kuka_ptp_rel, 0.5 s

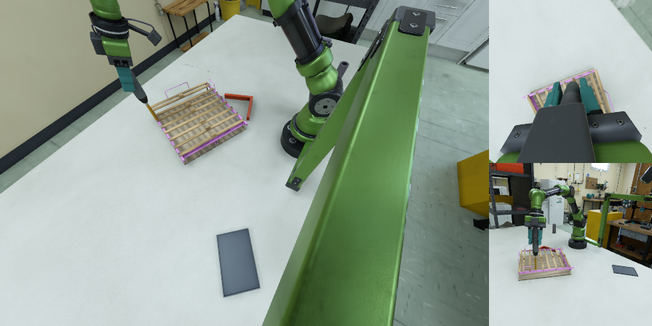R joints -15 36 9 65 -16 75 -56, 522 232 220, 20 25 -95, 82 -58 2, 35. Camera 12 444 528, 23 -41 -88, -87 -49 0

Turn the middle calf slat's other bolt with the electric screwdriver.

GRIP(0.0)
